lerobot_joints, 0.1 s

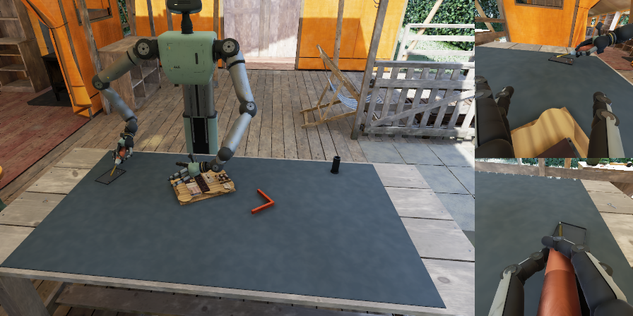R joints 17 63 -112 98 74 -21 144, 361 -383 69, 89 0 -46, 6 -99 13, 24, tips 0 -13 143, 23 -9 142, 0 29 147, -23 -2 145. L joints 36 25 -70 55 -38 45 102, 491 -22 93, 0 -98 -21, -100 0 0, 126, tips 0 76 145, 23 -102 130, 0 -74 147, -23 -102 129. Torso joints 873. Base. Camera 1806 437 987, -85 -8 -52, -9 100 0
{"right_j1.pos": 17.4, "right_j2.pos": 62.9, "right_j3.pos": -112.2, "right_j4.pos": 97.8, "right_j5.pos": 73.8, "right_j6.pos": -21.1, "right_j7.pos": 143.9, "right_grip.pos": 19, "right_thumb_x.pos": 0.0, "right_thumb_y.pos": -12.6, "right_thumb_z.pos": 142.7, "right_index_x.pos": 23.0, "right_index_y.pos": -9.2, "right_index_z.pos": 142.3, "right_middle_x.pos": 0.0, "right_middle_y.pos": 29.2, "right_middle_z.pos": 147.4, "right_ring_x.pos": -23.0, "right_ring_y.pos": -1.8, "right_ring_z.pos": 145.0, "left_j1.pos": 36.2, "left_j2.pos": 24.6, "left_j3.pos": -70.4, "left_j4.pos": 54.9, "left_j5.pos": -38.2, "left_j6.pos": 44.6, "left_j7.pos": 101.9, "left_grip.pos": 100, "left_thumb_x.pos": 0.0, "left_thumb_y.pos": 76.1, "left_thumb_z.pos": 145.4, "left_index_x.pos": 23.0, "left_index_y.pos": -101.9, "left_index_z.pos": 129.9, "left_middle_x.pos": 0.0, "left_middle_y.pos": -73.8, "left_middle_z.pos": 146.8, "left_ring_x.pos": -23.0, "left_ring_y.pos": -102.5, "left_ring_z.pos": 129.0, "t1.pos": 872.6, "forward.pos": 0.0, "left.pos": 0.0, "turn_left.pos": 0.0}

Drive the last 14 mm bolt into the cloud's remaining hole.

{"right_j1.pos": 17.4, "right_j2.pos": 63.0, "right_j3.pos": -112.2, "right_j4.pos": 98.0, "right_j5.pos": 73.8, "right_j6.pos": -21.2, "right_j7.pos": 143.7, "right_grip.pos": 7, "right_thumb_x.pos": 0.0, "right_thumb_y.pos": 10.5, "right_thumb_z.pos": 130.3, "right_index_x.pos": 23.0, "right_index_y.pos": -9.9, "right_index_z.pos": 142.1, "right_middle_x.pos": 0.0, "right_middle_y.pos": -2.8, "right_middle_z.pos": 134.5, "right_ring_x.pos": -23.0, "right_ring_y.pos": -5.4, "right_ring_z.pos": 143.1, "left_j1.pos": 36.2, "left_j2.pos": 24.7, "left_j3.pos": -70.5, "left_j4.pos": 54.9, "left_j5.pos": -38.2, "left_j6.pos": 44.6, "left_j7.pos": 101.9, "left_grip.pos": 100, "left_thumb_x.pos": 0.0, "left_thumb_y.pos": 76.1, "left_thumb_z.pos": 145.4, "left_index_x.pos": 23.0, "left_index_y.pos": -103.3, "left_index_z.pos": 128.3, "left_middle_x.pos": 0.0, "left_middle_y.pos": -73.8, "left_middle_z.pos": 146.8, "left_ring_x.pos": -23.0, "left_ring_y.pos": -102.5, "left_ring_z.pos": 129.0, "t1.pos": 872.7, "forward.pos": 0.0, "left.pos": 0.2, "turn_left.pos": 0.0}
